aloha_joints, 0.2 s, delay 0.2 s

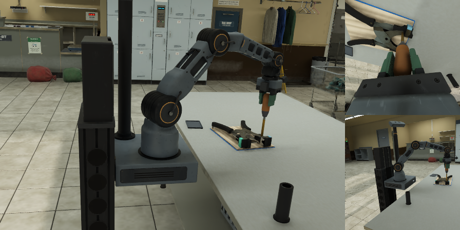R joints -21 36 73 1 71 -13, 566 195 204, 0 1 -100, 55 -84 -1, 34. Torso joints 430. Base. Camera -151 -1150 567, 20 93 -29, 98 -20 5
[-0.362, 0.621, 1.282, 0.018, 1.236, -0.222, 0.36, 0.430, 0.000, 0.000, 0.000]

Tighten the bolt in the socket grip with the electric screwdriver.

[-0.361, 0.625, 1.298, 0.019, 1.214, -0.223, 0.26, 0.430, 0.000, 0.000, 0.000]
